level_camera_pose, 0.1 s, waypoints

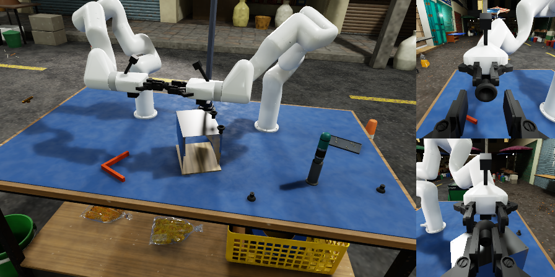R -180 389 994, 99 0 -15, -15 0 -99, 14. L -109 390 983, -99 0 15, 15 0 99, 46. Camera 705, 2 53 85, 100 -4 0
R455597499599500485485500401014 L473598496401500515515500599046

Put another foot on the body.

R457597498599500484484500401000 L471598496401500515515500599046
